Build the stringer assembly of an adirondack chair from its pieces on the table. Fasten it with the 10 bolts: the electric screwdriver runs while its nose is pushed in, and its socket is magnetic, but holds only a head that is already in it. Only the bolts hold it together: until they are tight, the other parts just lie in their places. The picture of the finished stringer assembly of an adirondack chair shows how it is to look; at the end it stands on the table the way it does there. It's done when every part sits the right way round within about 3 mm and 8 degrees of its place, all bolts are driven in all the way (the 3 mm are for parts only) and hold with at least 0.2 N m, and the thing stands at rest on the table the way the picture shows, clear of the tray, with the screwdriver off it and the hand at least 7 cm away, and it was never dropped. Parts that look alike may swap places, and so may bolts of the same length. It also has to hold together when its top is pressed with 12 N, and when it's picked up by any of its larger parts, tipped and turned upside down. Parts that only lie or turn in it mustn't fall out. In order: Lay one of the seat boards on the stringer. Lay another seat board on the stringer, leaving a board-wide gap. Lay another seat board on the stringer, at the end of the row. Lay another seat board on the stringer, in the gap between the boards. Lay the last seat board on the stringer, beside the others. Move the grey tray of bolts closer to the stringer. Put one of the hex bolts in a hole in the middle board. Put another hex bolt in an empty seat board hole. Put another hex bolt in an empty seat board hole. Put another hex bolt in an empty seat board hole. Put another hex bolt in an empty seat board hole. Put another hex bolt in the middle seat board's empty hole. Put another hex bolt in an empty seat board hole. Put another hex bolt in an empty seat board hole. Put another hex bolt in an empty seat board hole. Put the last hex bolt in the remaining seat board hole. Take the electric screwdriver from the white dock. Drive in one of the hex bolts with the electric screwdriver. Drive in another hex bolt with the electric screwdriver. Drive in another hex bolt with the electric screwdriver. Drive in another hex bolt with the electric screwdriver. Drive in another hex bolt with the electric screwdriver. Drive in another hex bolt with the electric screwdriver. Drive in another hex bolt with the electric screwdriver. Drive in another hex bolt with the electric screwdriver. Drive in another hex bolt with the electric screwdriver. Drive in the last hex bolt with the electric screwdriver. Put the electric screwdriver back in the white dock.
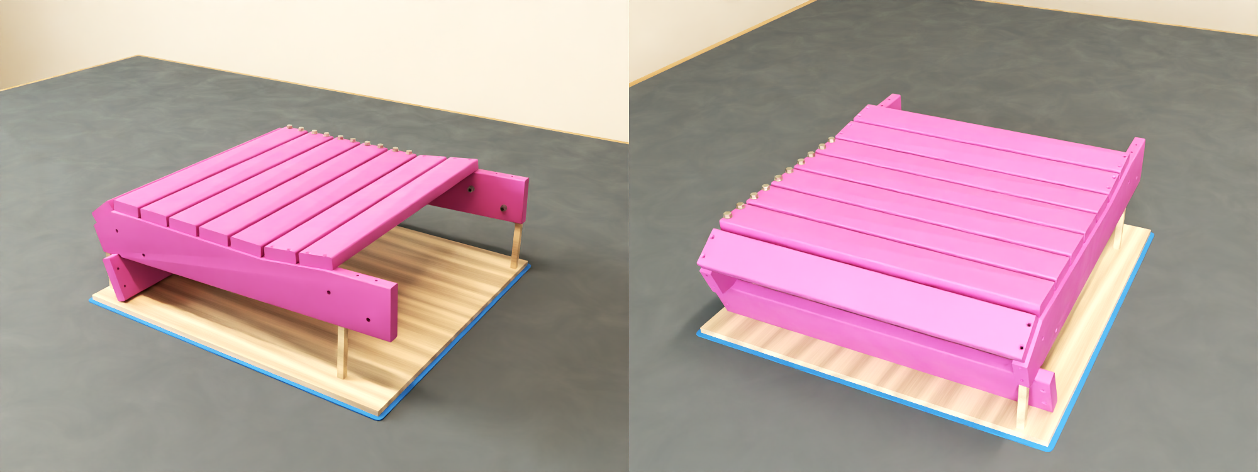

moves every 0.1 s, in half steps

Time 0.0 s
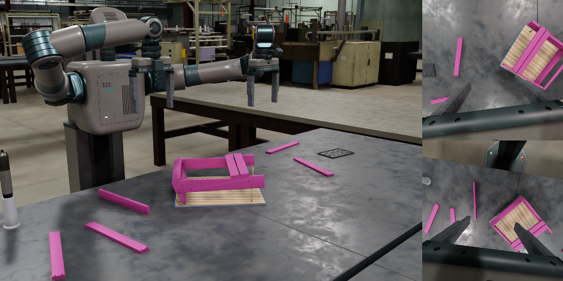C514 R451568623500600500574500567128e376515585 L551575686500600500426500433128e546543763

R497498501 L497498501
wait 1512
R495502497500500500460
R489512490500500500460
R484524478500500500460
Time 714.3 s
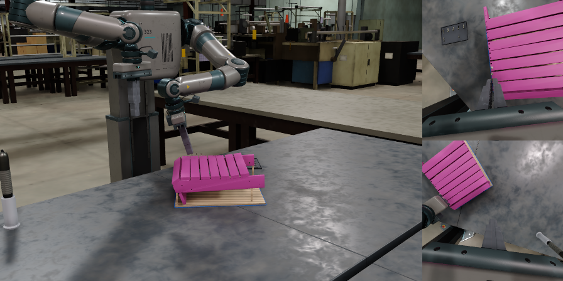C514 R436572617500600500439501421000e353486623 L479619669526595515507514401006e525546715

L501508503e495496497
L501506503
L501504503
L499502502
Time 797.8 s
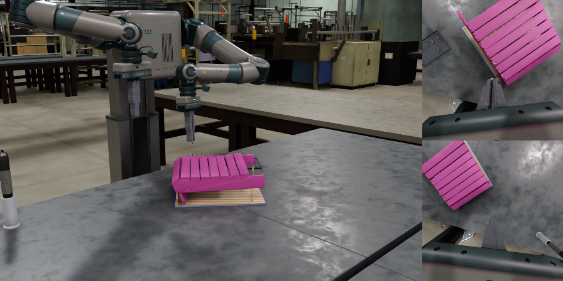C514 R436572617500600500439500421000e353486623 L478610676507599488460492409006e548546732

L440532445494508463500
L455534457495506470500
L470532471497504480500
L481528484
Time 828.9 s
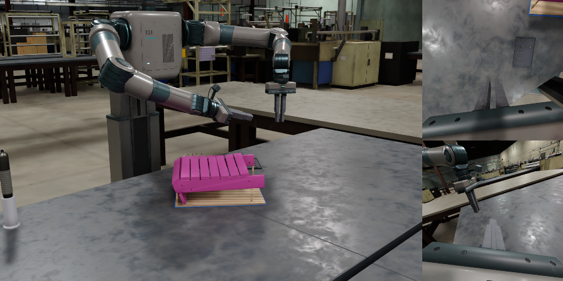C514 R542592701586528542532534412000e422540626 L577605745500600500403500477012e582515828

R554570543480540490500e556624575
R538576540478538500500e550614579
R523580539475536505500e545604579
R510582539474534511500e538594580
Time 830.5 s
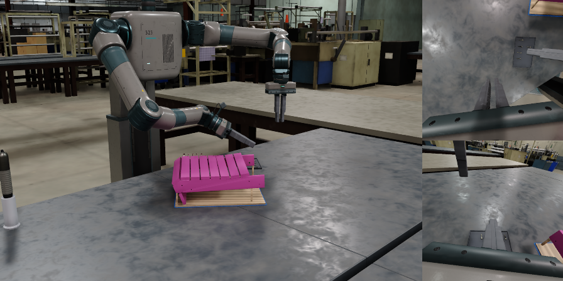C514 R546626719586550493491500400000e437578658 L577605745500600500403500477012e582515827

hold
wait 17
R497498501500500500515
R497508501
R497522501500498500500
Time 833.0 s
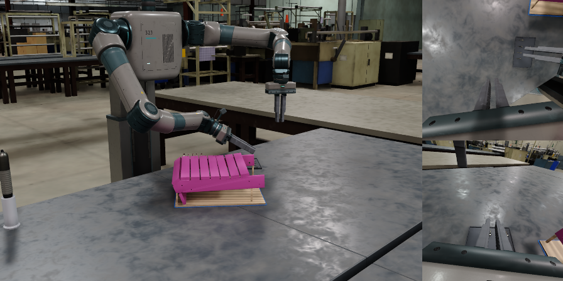C514 R546633719586550493492500400015e435581660 L577605745500600500403500477012e582515827

R497550501
R497536501
R497520501
hold
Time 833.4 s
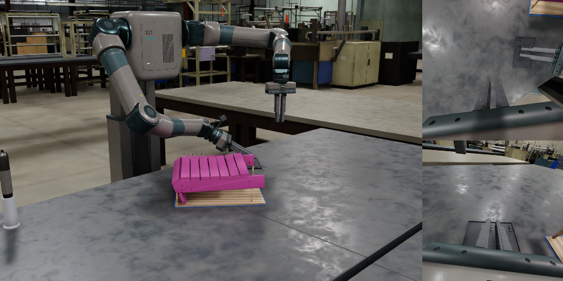C514 R546640719586550493492500400015e434584663 L577605745500600500403500477012e582515827

R497502501
hold
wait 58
R497500501
R498506504
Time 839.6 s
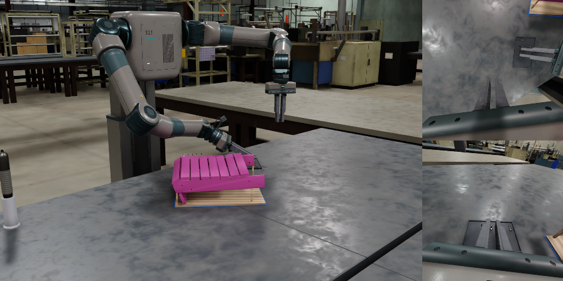C514 R546641719586550493492500400015e434584663 L577605745500600500403500477012e582515827

R498510504
R498512504
R497510501
R497508501
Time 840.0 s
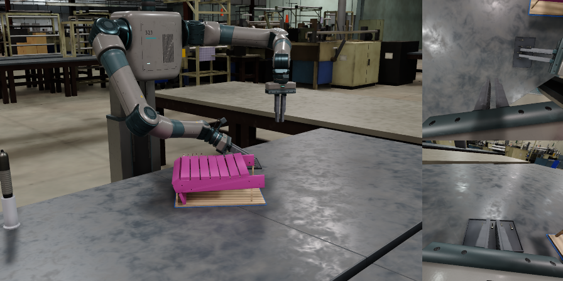C514 R546643720586550493492500400015e434585664 L577605745500600500403500477012e582515827

R498506499
hold
hold
hold
R497498501498500499485
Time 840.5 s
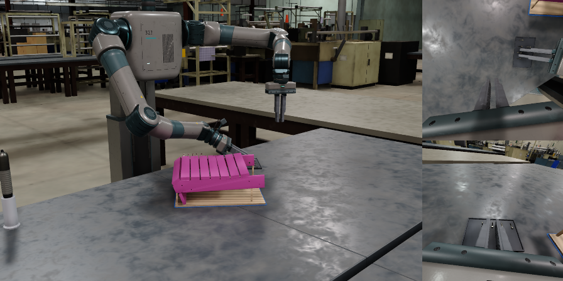C514 R547644720586550493492500400015e434585664 L577605745500600500403500477012e582515827

hold
hold
R497498501500500500500
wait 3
R498498499
hold
hold
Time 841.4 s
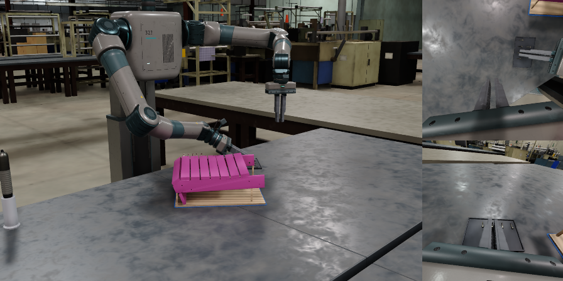C514 R546644720586550493492500400006e434585664 L577605745500600500403500477012e582515827

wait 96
R497494501
R497484501
R496468498
R494444495499500502500
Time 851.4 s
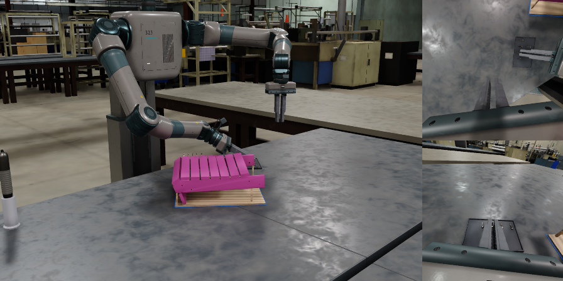C514 R546642720586550493492500400006e434585664 L577605745500600500403500477012e582515827

R485422490499500506500
R476404481499500515500
R463396470501500525500
R452400458501498534500
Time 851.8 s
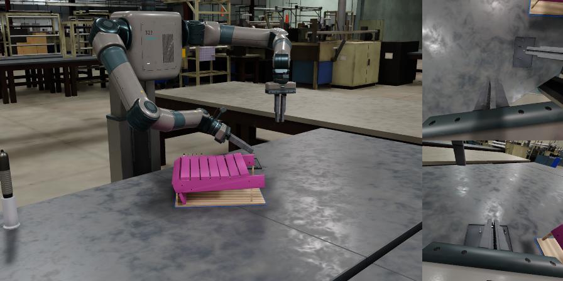C514 R544629717583555493492499400006e436577656 L577605745500600500403500477012e582515827

R441412448501496543500
R436426441501496547500
R432436439502496550500
R431448438501496552500
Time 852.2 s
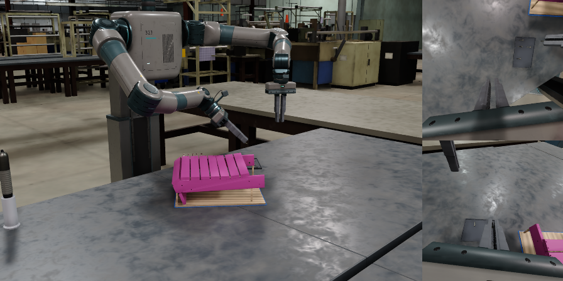C514 R535617709569572494494498400006e440559644 L577605745500600500403500477012e582515827

R429456437501496552500
R429464437502496555500
R428470434502496555500
R428474434502496553500e498408463
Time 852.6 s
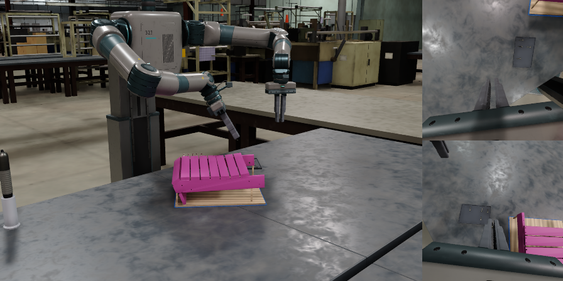C514 R525611699548588496497497400006e441542635 L577605745500600500403500477012e582515827

R428478434502496553500
R426484433504496554500
R426490433504496554500
R428496434504496554500
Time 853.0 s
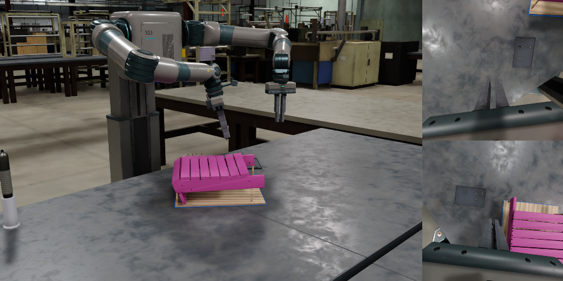C514 R514609689522598498500498400006e440530631 L577605745500600500403500477012e582515827

R430500435503496551500
R430506435503496551500
R431510436504496549500
R437516439504496545500
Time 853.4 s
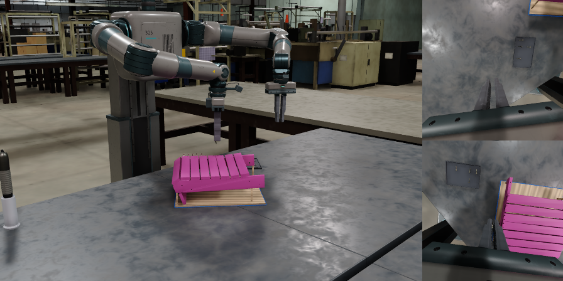C514 R504610679495600500503500400006e440526630 L577605745500600500403500477012e582515827

R445522445504496540500
R454528454503496533500
R462534465503498526500
R474532476500498518500
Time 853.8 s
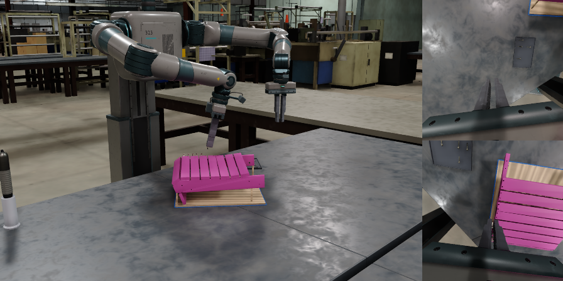C514 R497614671476597502504503400006e441527630 L577605745500600500403500477012e582515828

R484528487
hold
hold
R496502498
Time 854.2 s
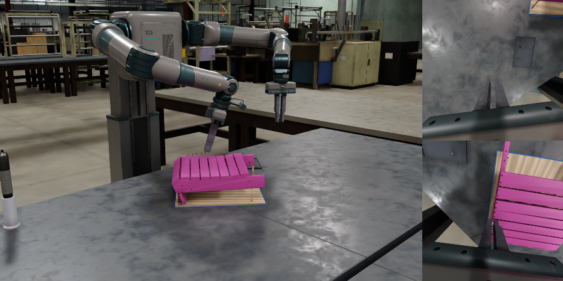C514 R495618670471596502505503400006e442529631 L577605745500600500403500477012e582515828

hold
hold
hold
hold
hold
hold
R497498501
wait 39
R497500501
R496502500
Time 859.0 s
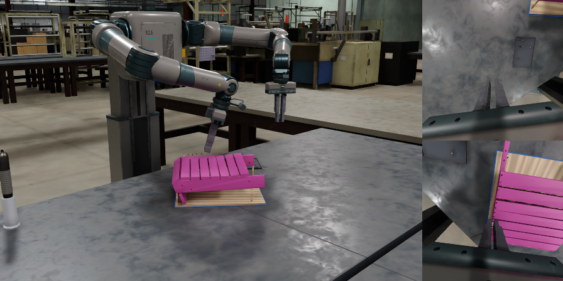C514 R495618669471596502505503400006e442529631 L577605745500600500403500477012e582515828

R494504499
R495506497
R496506498
R498506499
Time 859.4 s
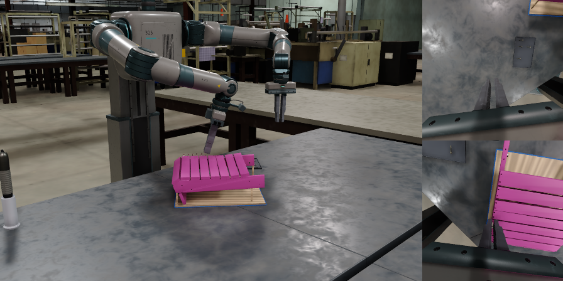C514 R495619669471596502505503400006e441529631 L577605745500600500403500477012e582515828

R497504501
R497504501
R497506501
R497506501
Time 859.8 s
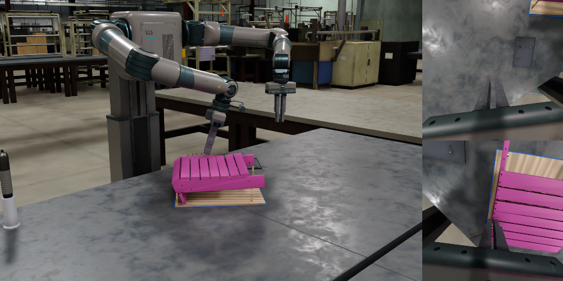C514 R495620669471596502505503400006e441530631 L577605745500600500403500477012e582515828

R497506501
R499506502
hold
hold
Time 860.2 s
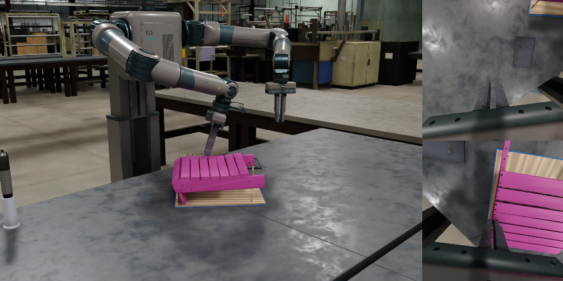C514 R495621669471596502505503400006e441531632 L577605745500600500403500477012e582515828

R497500501
R497500501
hold
hold
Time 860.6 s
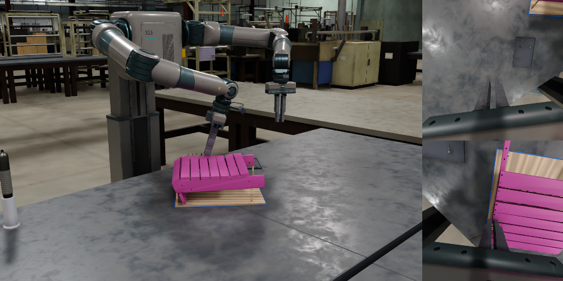C514 R495621669471596502505503400006e442531632 L577605745500600500403500477012e582515828

hold
hold
hold
hold
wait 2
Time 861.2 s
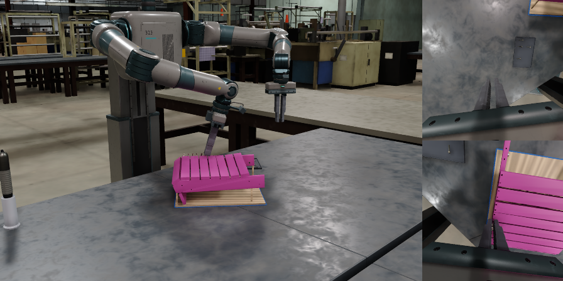C514 R495621669471596502505503400006e442531632 L577605745500600500403500477012e582515828

hold
hold
hold
hold
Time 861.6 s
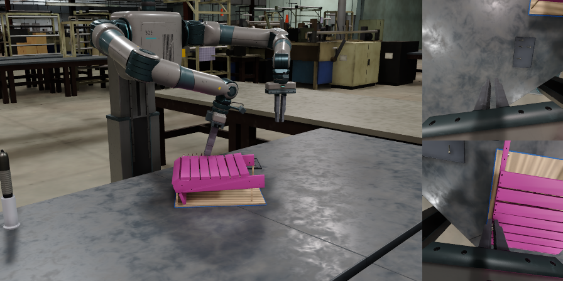C514 R495621669471596502505503400006e442531632 L577605745500600500403500477012e582515828

hold
hold
hold
hold
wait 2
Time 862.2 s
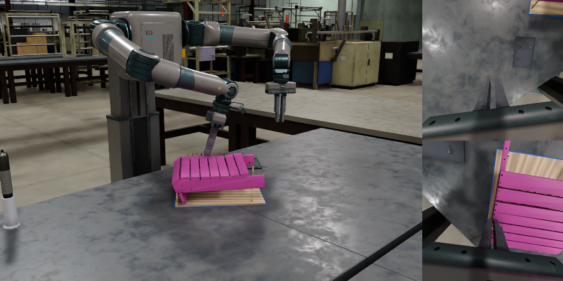C514 R495621669471596502505503400006e442531632 L577605745500600500403500477012e582515828

hold
hold
hold
hold
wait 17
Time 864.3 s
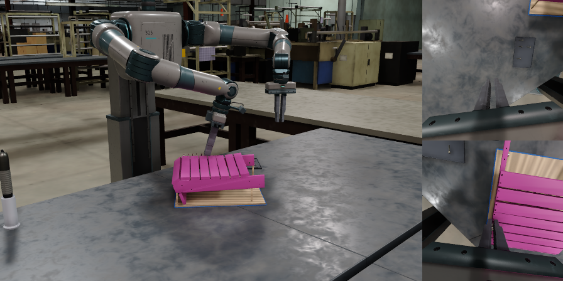C514 R495621669471596502505503400006e442531632 L577605745500600500403500477012e582515828

hold
hold
hold
hold
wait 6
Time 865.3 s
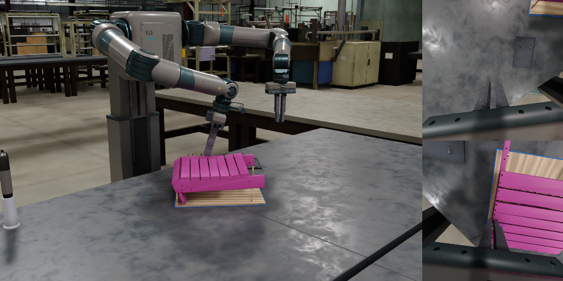C514 R495621669471596502505503400006e442531632 L577605745500600500403500477012e582515828

hold
hold
hold
hold
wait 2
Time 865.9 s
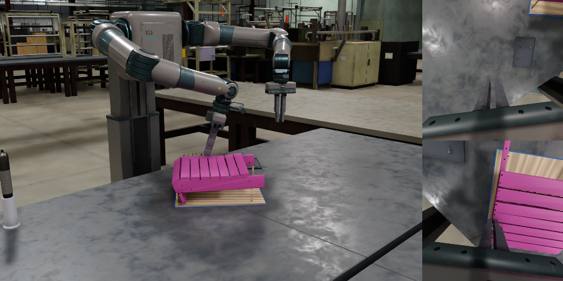C514 R495621669471596502505503400006e442531632 L577605745500600500403500477012e582515828

hold
hold
hold
hold
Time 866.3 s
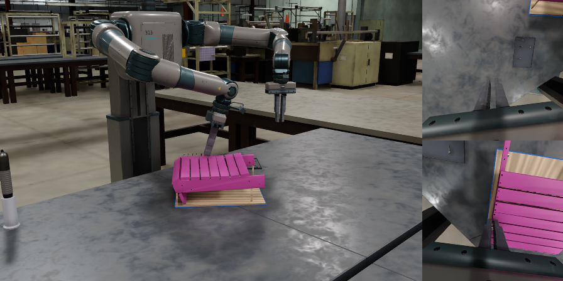C514 R495621669471596502505503400006e442531632 L577605745500600500403500477012e582515828

hold
hold
hold
hold
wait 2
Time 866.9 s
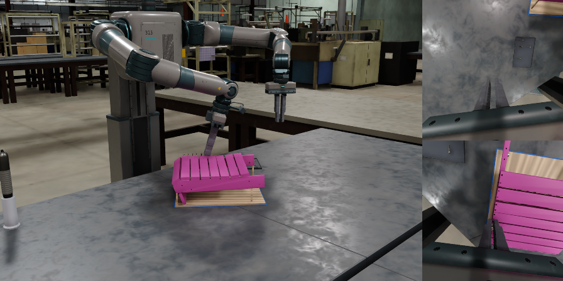C514 R495621669471596502505503400006e442531632 L577605745500600500403500477012e582515828

hold
hold
R497498501500500500515
R497498501500500500506
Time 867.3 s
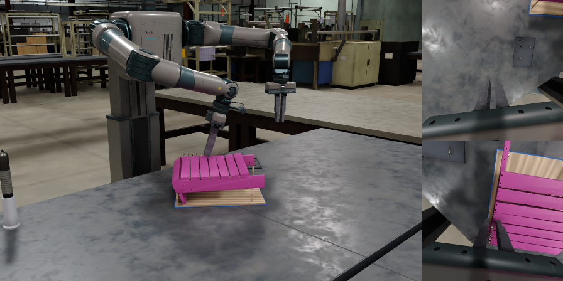C514 R495621670471596502505503400021e442531632 L577605745500600500403500477012e582515828

hold
hold
hold
R497488501
R497474501
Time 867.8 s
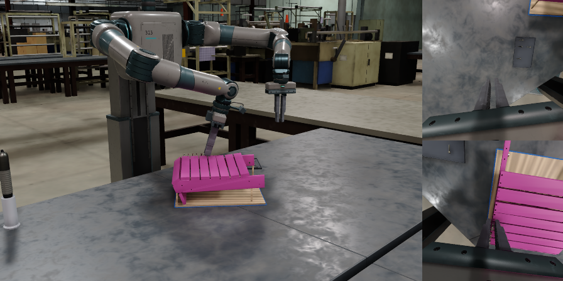C514 R495621669471596502505503400012e442531632 L577605745500600500403500477012e582515828

R504458506501500494500
R511448514502500487500
R522448527501502476500
R533452537501502467500
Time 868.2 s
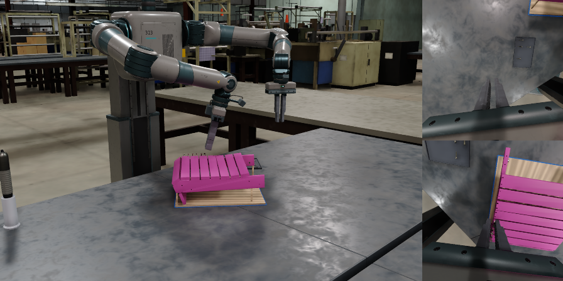C514 R497614671476597502505503400012e440527630 L577605745500600500403500477012e582515827

R539462547501502458500
R544470554501502453503
R550478557501502449500e478506491
R551486559501502449500
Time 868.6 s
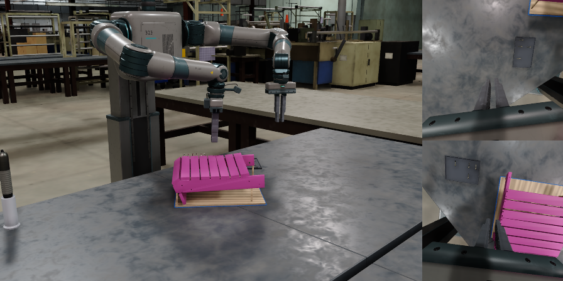C514 R503609678499600502504502400015e436527628 L577605745500600500403500477012e582515828

R553492558502500447500
R552498560502500447500
R554502557502500447500
R554506557502502447500
